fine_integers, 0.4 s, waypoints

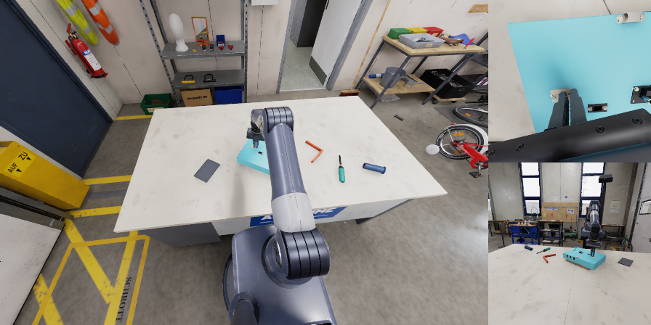R 686 3 82, -1 0 -100, -33 -95 0, 6. Base. Head -6 54. Camera 15 146 842, 58 -6 -81, -10 -99 0
68610,315,8222,30962,-5190,-166,605,0,0,0,-1031,9414

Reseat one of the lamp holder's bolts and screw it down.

68601,304,8211,30926,-5187,-175,0,1,32,0,-1103,9377
